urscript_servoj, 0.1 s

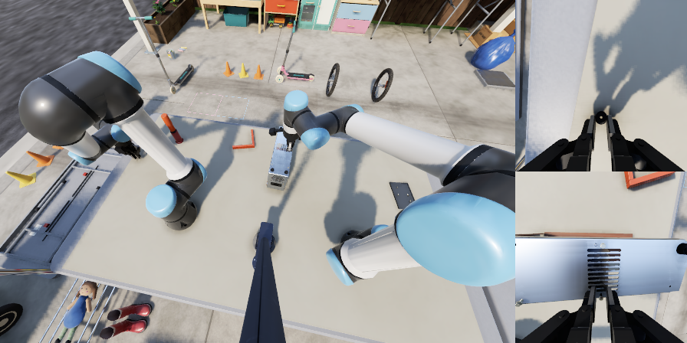R joints 34 5 109 117 98 126, 424 -51 196, 13 -9 -99, 99 -3 13, 14. L joints -70 14 125 137 93 -55, 329 799 34, -6 -2 -100, 26 -97 1, 15. Camera -95 12 846, 48 9 -87, 18 -98 0
servoj([0.5982, 0.0840, 1.9053, 2.0498, 1.7132, 2.1972]) # right
rq_move(213) # right
servoj([-1.2203, 0.2482, 2.1865, 2.3972, 1.6221, -0.9573]) # left
rq_move(210) # left

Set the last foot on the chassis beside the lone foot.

servoj([-1.2453, 0.2362, 2.2231, 2.4560, 1.5815, -0.9833]) # left
rq_move(255) # left
